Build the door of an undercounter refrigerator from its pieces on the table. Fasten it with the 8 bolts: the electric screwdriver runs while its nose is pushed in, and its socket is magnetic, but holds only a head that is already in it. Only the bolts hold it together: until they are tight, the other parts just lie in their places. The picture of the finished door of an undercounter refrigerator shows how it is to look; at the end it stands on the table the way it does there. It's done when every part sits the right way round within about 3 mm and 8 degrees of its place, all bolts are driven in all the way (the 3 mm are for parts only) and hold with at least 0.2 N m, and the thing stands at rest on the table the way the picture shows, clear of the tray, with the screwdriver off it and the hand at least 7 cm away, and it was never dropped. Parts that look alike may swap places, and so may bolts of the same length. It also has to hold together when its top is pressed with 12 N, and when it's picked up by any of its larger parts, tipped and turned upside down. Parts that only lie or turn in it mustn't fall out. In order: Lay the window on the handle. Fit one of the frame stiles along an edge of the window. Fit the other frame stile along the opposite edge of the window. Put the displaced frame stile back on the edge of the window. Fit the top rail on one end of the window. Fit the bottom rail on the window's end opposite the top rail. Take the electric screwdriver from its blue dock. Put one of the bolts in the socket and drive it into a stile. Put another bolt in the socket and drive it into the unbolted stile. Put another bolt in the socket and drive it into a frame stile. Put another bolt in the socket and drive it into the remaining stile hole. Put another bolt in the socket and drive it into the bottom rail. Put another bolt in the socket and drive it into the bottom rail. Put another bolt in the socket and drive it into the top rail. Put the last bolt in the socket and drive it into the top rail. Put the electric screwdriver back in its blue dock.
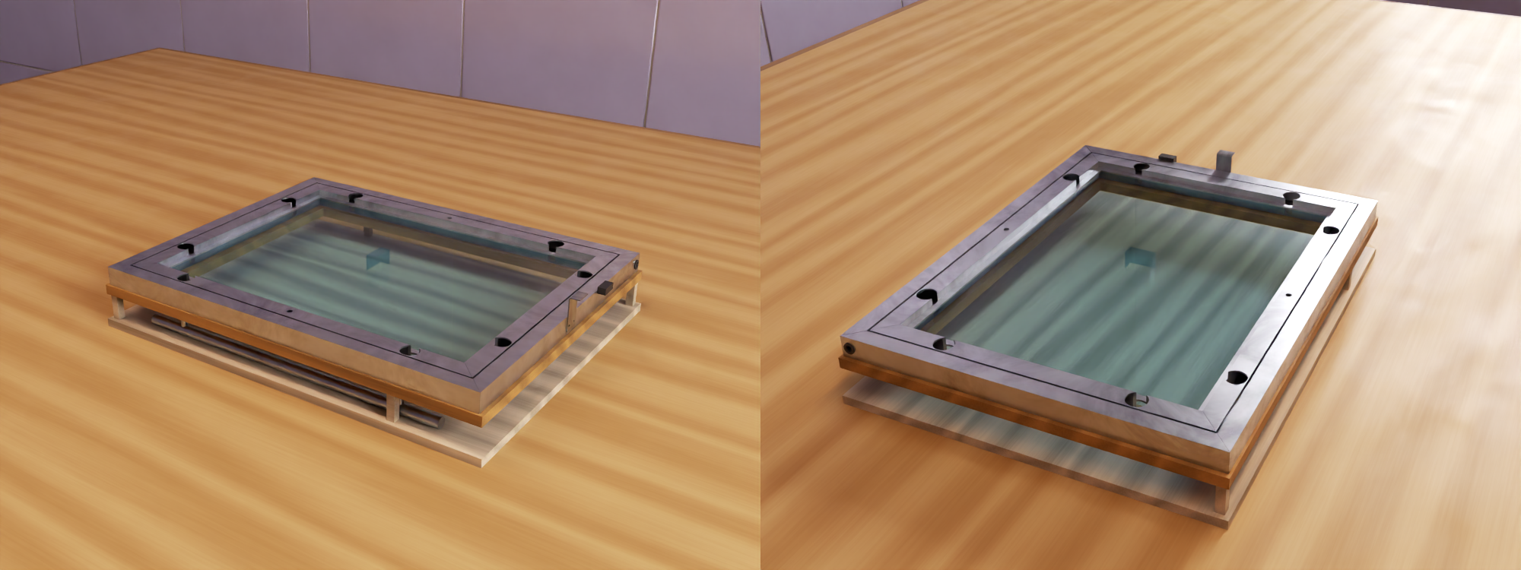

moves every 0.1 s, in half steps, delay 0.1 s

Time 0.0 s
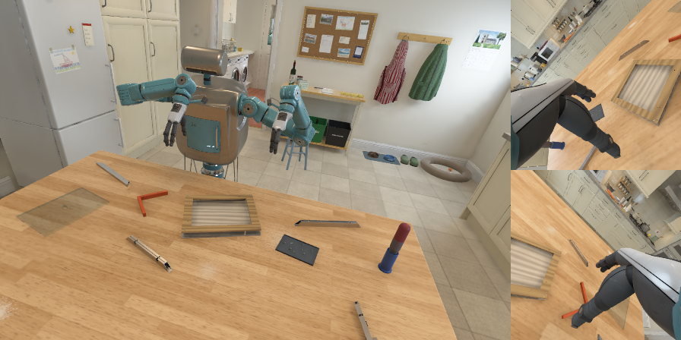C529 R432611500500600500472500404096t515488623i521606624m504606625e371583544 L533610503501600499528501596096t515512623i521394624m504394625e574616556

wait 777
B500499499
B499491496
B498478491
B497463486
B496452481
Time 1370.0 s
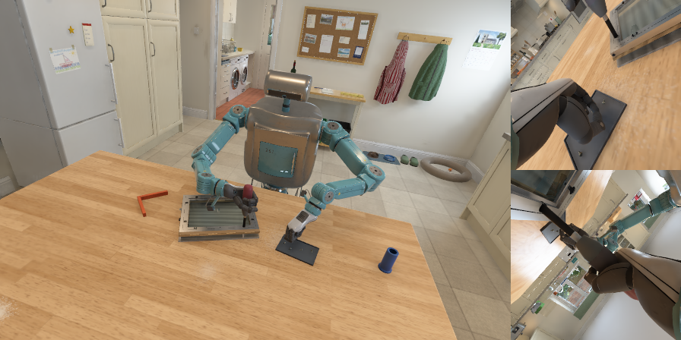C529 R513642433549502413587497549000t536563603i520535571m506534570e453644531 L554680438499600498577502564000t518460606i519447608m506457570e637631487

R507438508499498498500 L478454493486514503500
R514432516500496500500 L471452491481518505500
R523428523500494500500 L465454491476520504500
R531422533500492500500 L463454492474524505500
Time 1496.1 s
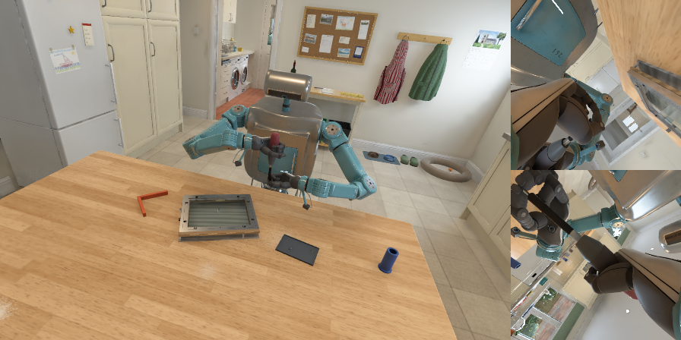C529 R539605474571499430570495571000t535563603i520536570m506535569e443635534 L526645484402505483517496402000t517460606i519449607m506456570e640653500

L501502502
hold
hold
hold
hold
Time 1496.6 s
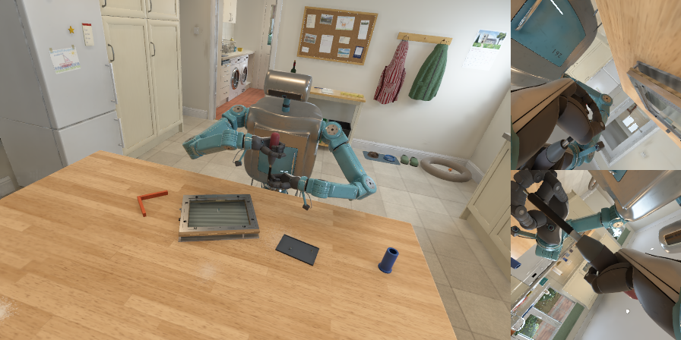C529 R539605474571499430570495571000t535563603i520536570m506535569e443635534 L526646484402505483517496402000t518460606i519449607m506456570e640653500

hold
hold
Rm499509489
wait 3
Rm500509489
hold
hold
Rm501509489
hold
Ri503511486
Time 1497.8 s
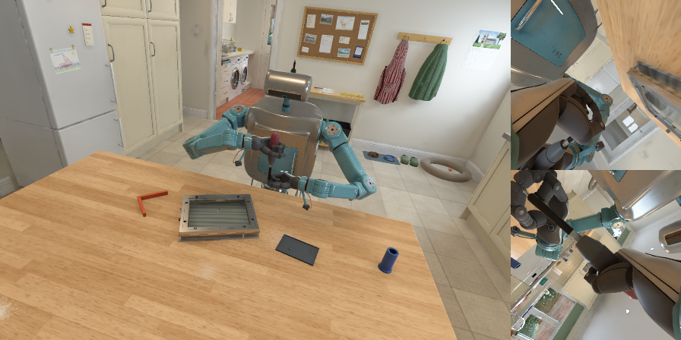C529 R539605474571499430570495571000t535563603i520536570m505535569e443635534 L526646484402505483517496402000t518460606i519449607m506456570e640653500

hold
hold
Rm500510490
Ri502511486
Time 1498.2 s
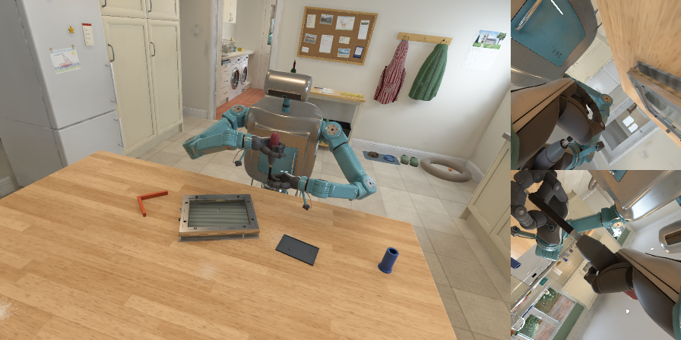C529 R539605474571499430570495571000t536562603i520536570m506535569e443635534 L526646484402505483517496402000t518460606i519449607m506456570e640653500

hold
hold
hold
Ri501511486
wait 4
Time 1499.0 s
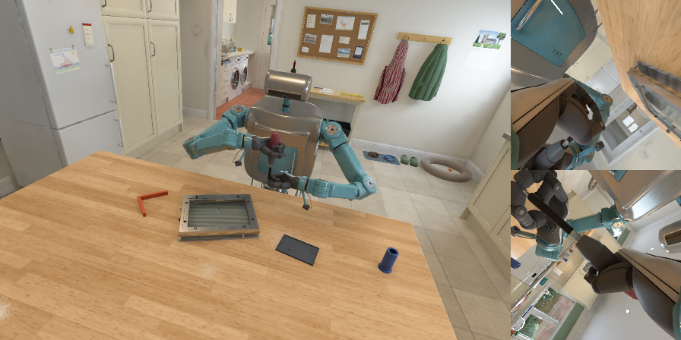C529 R539605474571499430570495571000t535562603i520536570m506535569e443635534 L526646484402505483517496402000t518460606i519449607m506456570e640653500

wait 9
Rm499509489
hold
hold
hold
Ri502511486
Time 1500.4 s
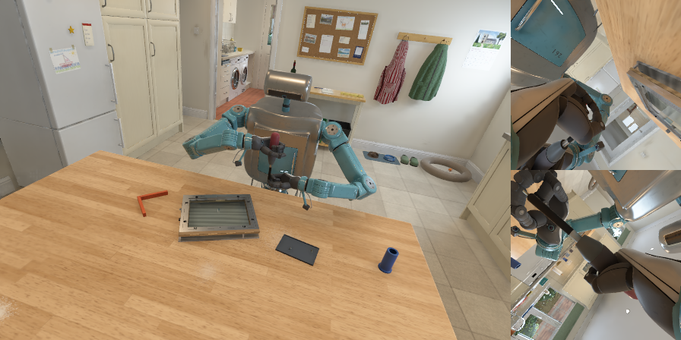C529 R539605474571499430570495571000t535562603i519536570m505535569e443635534 L526646484402505483517496402000t518460606i519449607m506456570e640653500

Rm501509489
hold
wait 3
Rm500510490
hold
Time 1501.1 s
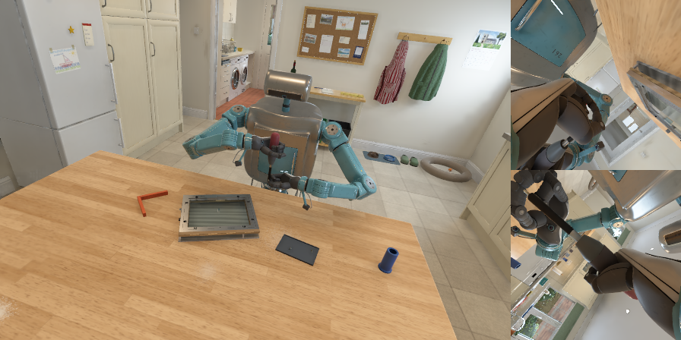C529 R539605474571499430570495571000t535562603i520536570m505535569e443635534 L526646484402505483517496402000t518460606i519449607m506456570e640653500

hold
hold
hold
hold
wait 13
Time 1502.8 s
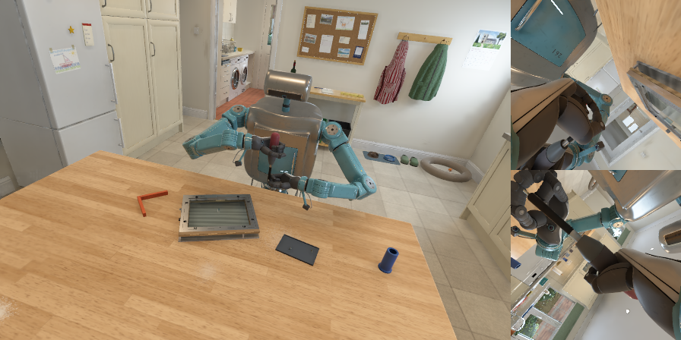C529 R539605474571499430570495571000t535562603i520536570m505535569e443635534 L526646484402505483517496402000t518460606i519449607m506456570e640653500

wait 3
Ri503511485
Rm500509489
hold
hold
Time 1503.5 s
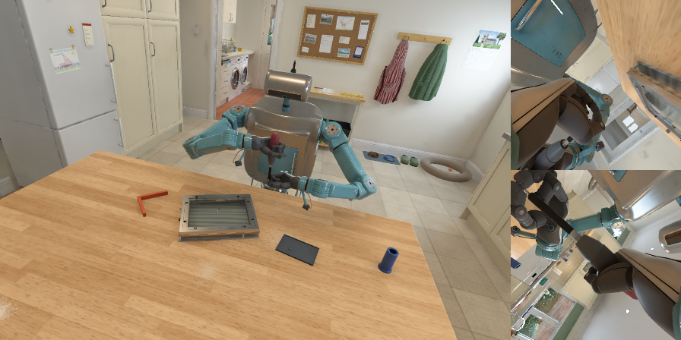C529 R539605474571499430570495571000t536562603i520536570m506535569e443635534 L526646484402505483517496402000t518460606i519449607m506456570e640653500

Ri502511486
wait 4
Ri501511486
hold
hold
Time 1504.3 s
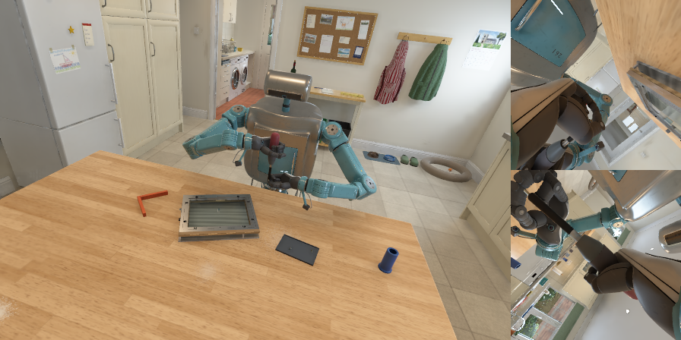C529 R539605474571499430570495571000t535562603i520536570m505535569e443635534 L526646484402505483517496402000t518460606i519449607m506456570e640653500

hold
hold
hold
hold
Rm500510490
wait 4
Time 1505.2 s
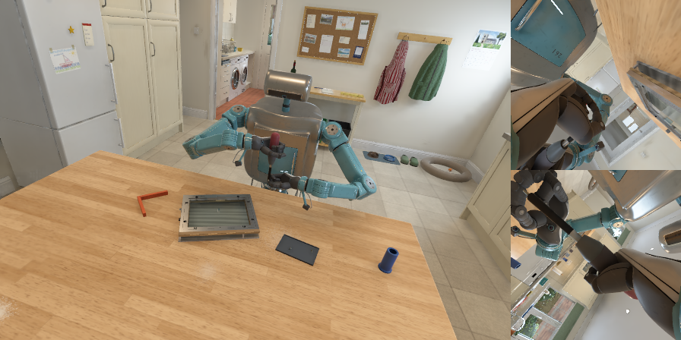C529 R539605474571499430570495571000t535562603i520536570m505535569e443635534 L526646484402505483517496402000t518460606i519449607m506456570e640653500

hold
hold
hold
hold
Ri502511486
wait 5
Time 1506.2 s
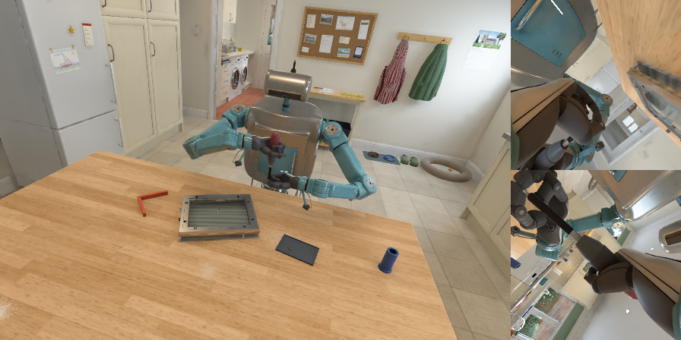C529 R539605474571499430570495571000t535562603i520536570m505535569e443635534 L526646484402505483517496402000t518460606i519449607m506456570e640653500

hold
hold
hold
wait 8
Rm501509489
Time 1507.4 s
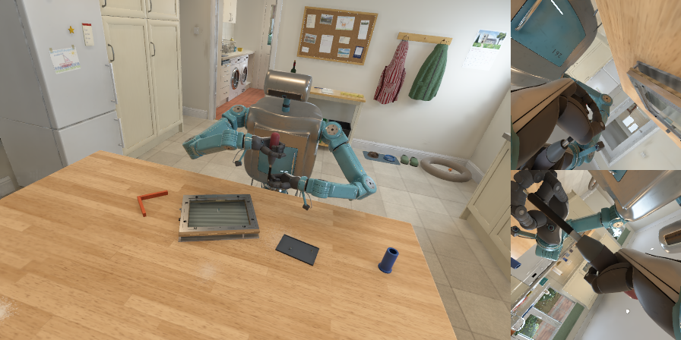C529 R539605474571499430570495571000t535562603i520536570m505535569e443635534 L526646484402505483517496402000t518460606i519449607m506456570e640653500

hold
hold
hold
hold
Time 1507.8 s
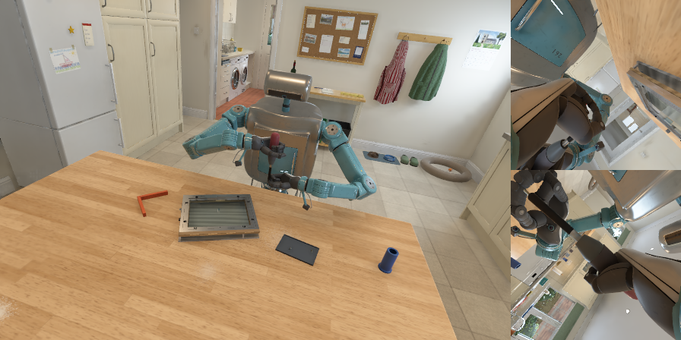C529 R539605474571499430570495571000t535562603i520536570m506535569e443635534 L526646484402505483517496402000t518460606i519449607m506456570e640653500

hold
hold
hold
Rm500510489
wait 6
Rm499510490
hold
hold
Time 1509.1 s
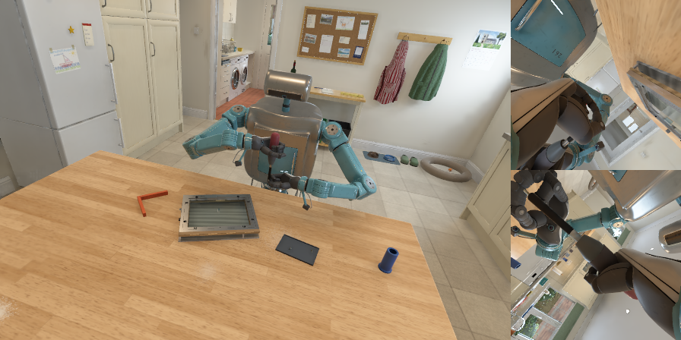C529 R539605474571499430570495571000t535562603i520536570m505535569e443635534 L526646484402505483517496402000t518460606i519449607m506456570e640653500

hold
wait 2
Rm501509489
hold
hold
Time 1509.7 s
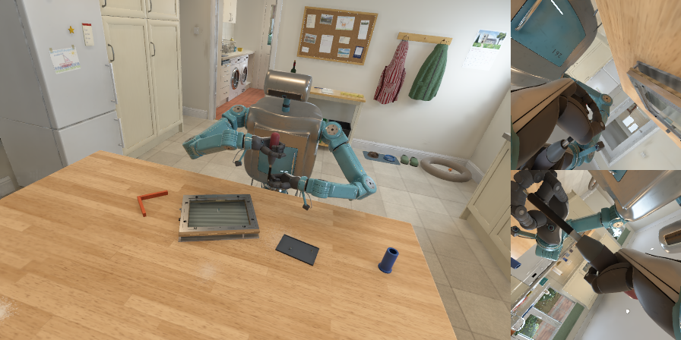C529 R539605474571499430570495571000t535562603i520536570m506535569e443635534 L526646484402505483517496402000t518460606i519449607m506456570e640653500

hold
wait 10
Rm500510490
hold
hold
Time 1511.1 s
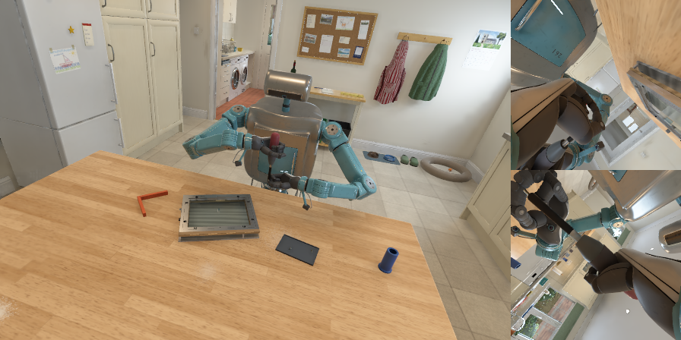C529 R539605474571499430570495571000t535562603i520536570m506535569e443635534 L526646484402505483517496402000t518460606i519449607m506456570e640653500

hold
hold
hold
hold
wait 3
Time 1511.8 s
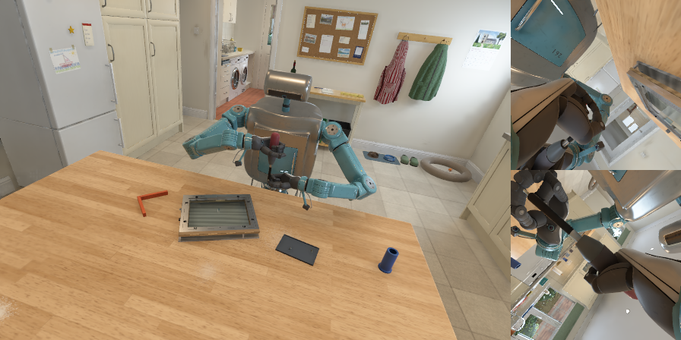C529 R539605474571499430570495571000t535562603i520536570m506535569e443635534 L526646484402505483517496402000t518460606i519449607m506456570e640653500

hold
R500498500
R497496499 L500502500503500497500t500501500i500498500m500500501
R493494498 L500506500505498492500t500504500i499494501m500500502
R476496498 L500512500510496486500t500506501i499491501m500501503
R459502498501502502500 L503518501515496482500m500501503
R437514495 L502522499517494477500t500503500m500500502
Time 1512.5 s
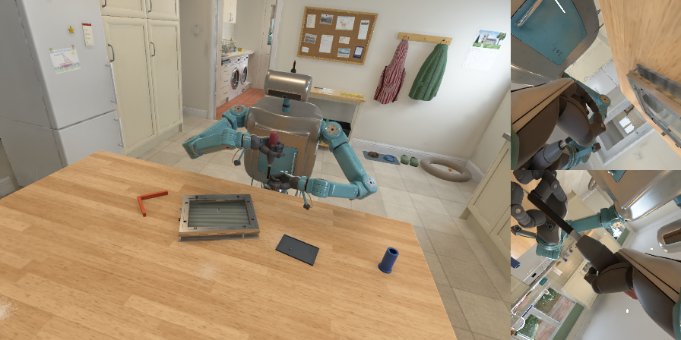C529 R535604473571499430570495571000t535562603i520536570m506535569e441635536 L527648484403513482519500402000t518464606i519442608m506457572e641651499

R420520495502504499500 L503524501520492472500m500499502
R408524493 L503526501521492469500
R406526492501504502500 L504528499523492470500
R403528490501504502500 L504528499523492470500
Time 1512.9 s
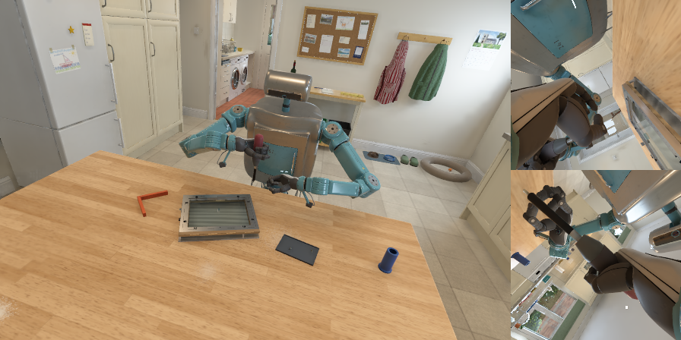C529 R518609472570499428572495570000t535562603i520536570m506535569e435638545 L527654484409535480525510404003t518466606i518439608m506456574e641646497

R401530491501504502500 L504528501523492470500
R403530490501504502500m499509489 L503528501521494469500
R405528490500504500500 L502530499521494469500e489476481
R405528490500504500500 L501530497523492470500
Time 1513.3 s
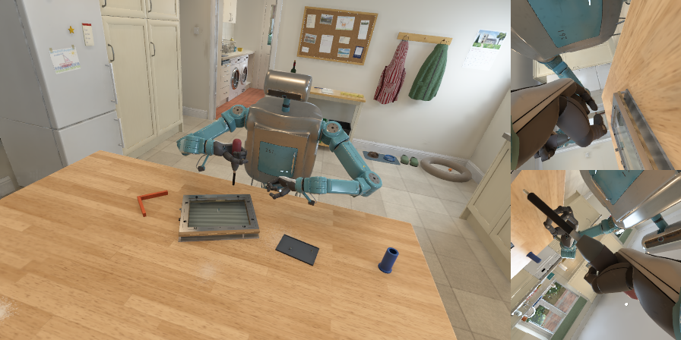C529 R497615470568499426574495567000t535562603i520536570m505535569e431640552 L529662484420558483533519408003t518466606i518439608m506456575e639642493

R406530492503504501500 L501530497523492470500
R406530492503504501500i503511486 L503526497521490471500
R405528490501504502500m500509489 L503522497520488472500
R405528490501504502500 L505516496518484472500
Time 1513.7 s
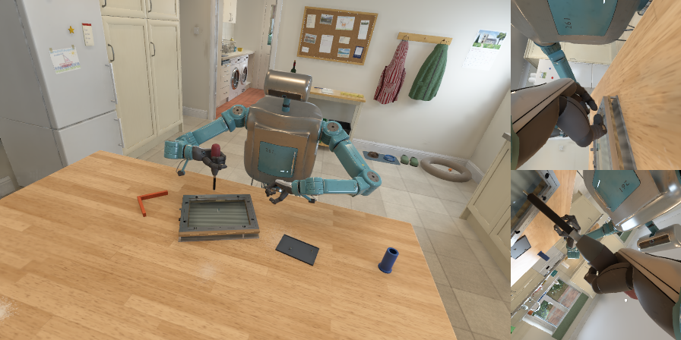C529 R477622468566498424575495566000t535562603i520536570m505535569e430639554 L530669483435575488545525414003t518466606i518439608m506456575e636639490

R407528489501504502500m501509490 L506512494516480473500
R420530491503504501500 L508506493514478474500
R438530493i502511486 L509502490514476474500
R459530493503502501500 L511500490512474474500
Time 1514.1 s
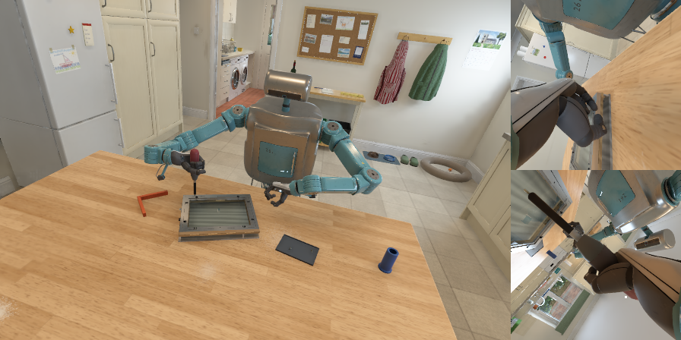C529 R457629466564498423577495564000t536562603i520536570m506535569e430637552 L533672482456589490564524427003t518466606i518439608m506456575e635634487

R477530495501502502500m500510490 L511502490512474474500e498470488
R490524497i501511486 L510504492515476476500
R496516499 L509504490515476476500
R500506500 L509504490512476474500
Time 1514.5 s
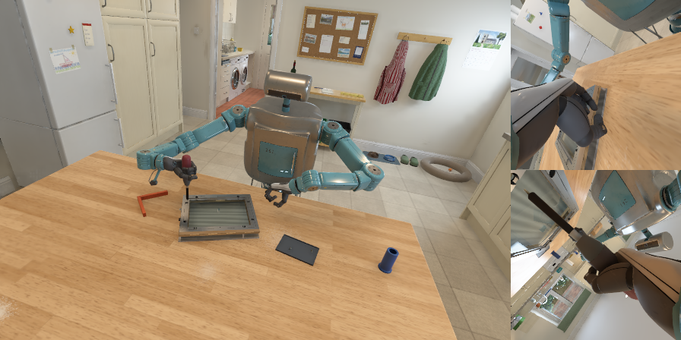C529 R454634466563498422577495563000t535562603i520536570m506535569e431637550 L536673480474596492580517442003t518466606i518439608m506456575e634629485

R500502500 L509502488512476474500
L507502489514474474500
L509502488512474474500
L510502486511474477500
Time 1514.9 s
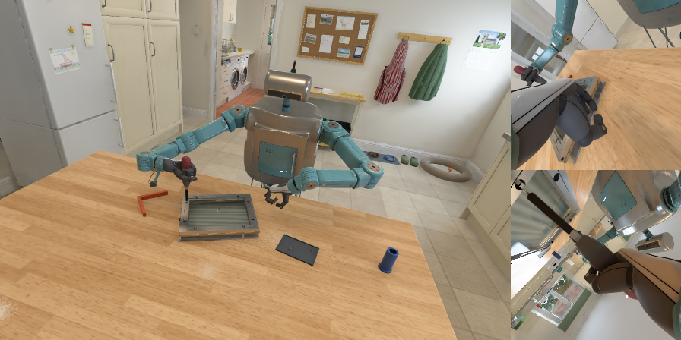C529 R454635466563498422577495563000t535562603i520536570m506535569e431637550 L539673478492600498590507458003t518466606i518439608m506456575e631625483

L510502486512474479500
L507502485510472480500e489478493
L508502482506468481500
L508500480503466484500
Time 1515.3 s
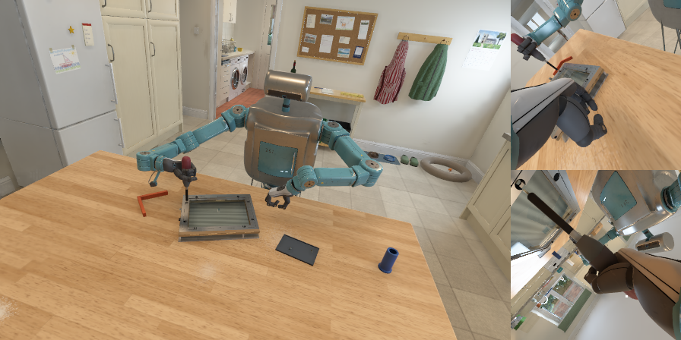C529 R454635466563498422578495563000t535562603i520536570m506535569e431637550 L541674475507600505597494477003t518466606i518439608m506456575e628621481

L508502480502466487500
L505502479500466487500
L505500479500464487500
L505500479500464487500
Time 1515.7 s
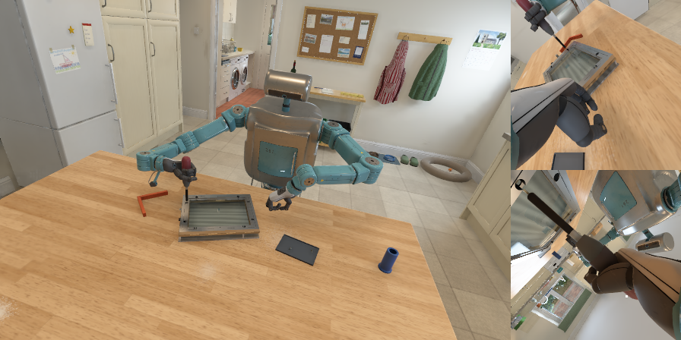C529 R454635466563498422578495563000t535562603i520536570m506535569e431637550 L543674471516598510598483506003t518466606i518439608m506456575e628618481

L507500478500464487500
L507500478500464487500
L507498478500464487500e492480495
L507498478500466487500
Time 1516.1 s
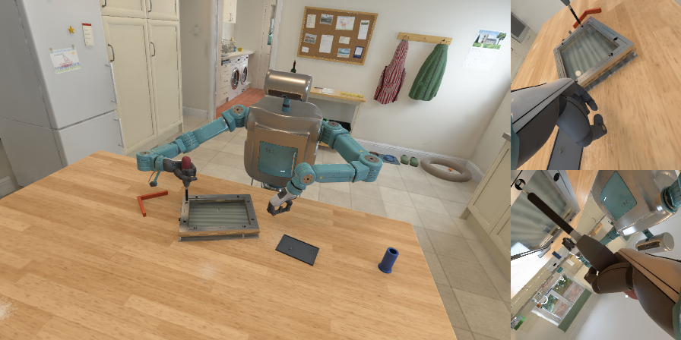C529 R454635466563499422577495563000t535562603i520536570m506535569e431637550 L545674467521597514593475528003t518466606i518439608m506456575e626615480

L509500478500466487500
L507500478500464487500
L506500476500464487500
L506500475497464491500
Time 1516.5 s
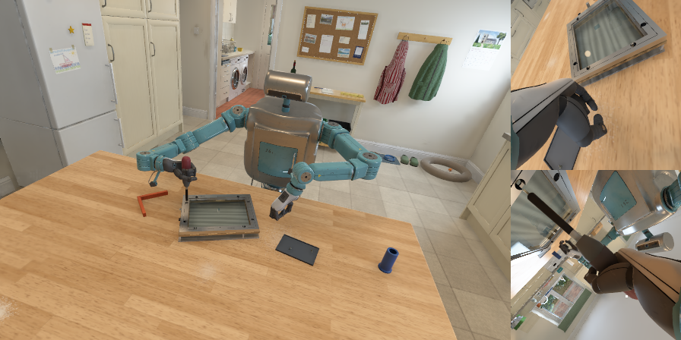C529 R454635466563498422578495563000t535562603i520536570m506535569e431637550 L546673463525594521580467551003t518466606i518439608m506456575e623613479

L506500475495464493500
L508500474493466498500
L507500472490466502500
L506500470488464502500e500492500
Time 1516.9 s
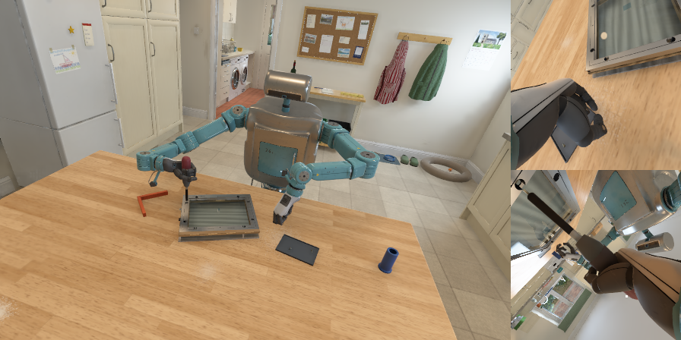C529 R454635466563498422578495563000t535562603i520536570m506535569e431637550 L547673457523594524562467571003t518466606i518439608m506456575e622612479

L506500468488464502500
L506500468486466503500
L507500468486466503500
L507500468486464503500
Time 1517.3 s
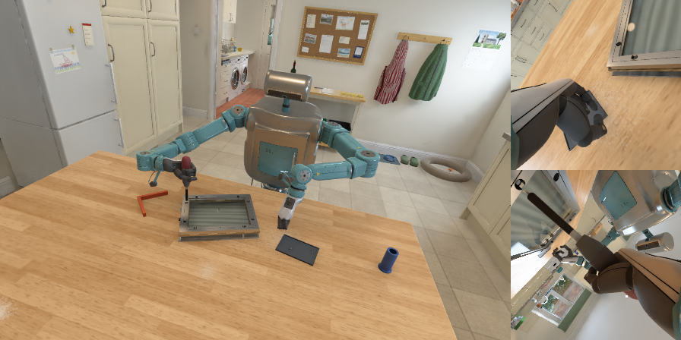C529 R454635466563498422578495563000t535562603i520536570m506535569e431637550 L548674450515597520542476587003t518466606i518439608m506456575e622612479

L507500468487464505500
L507500468487466505500
L507500468486466503500
L506500470486466503500
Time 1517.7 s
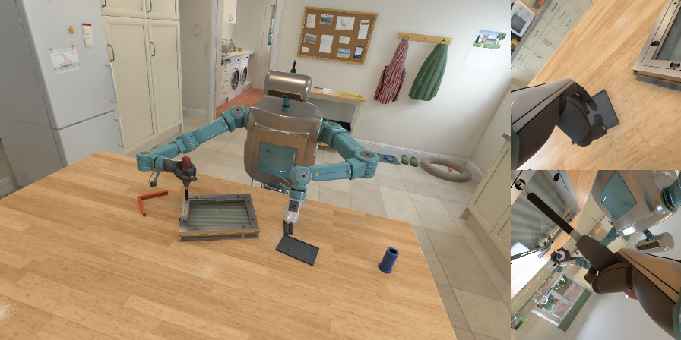C529 R454635466563499422578495563000t535562603i520536570m506535569e431637550 L549674442507599512515487598003t518466606i518439608m506456575e621613479

L506500470486464503500e484498497
L506500468486464503500
L504500469486466503500
L504508475489472504500
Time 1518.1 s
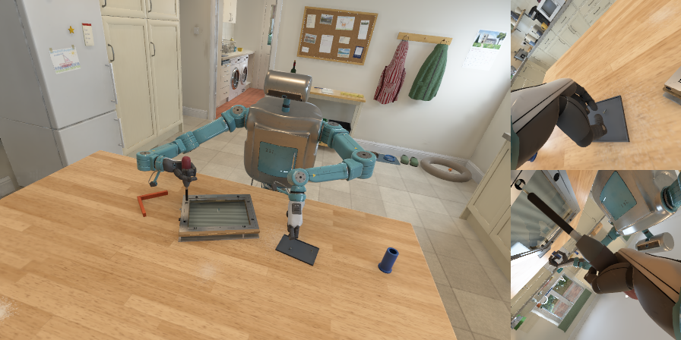C529 R454635466563498422578495563000t535562603i520536570m506535569e431637550 L550674436503600505493495600003t518466606i518439608m506456575e617613478

L504514482491476503500
L504520488494484500500
L501522491496490499500
L501522496
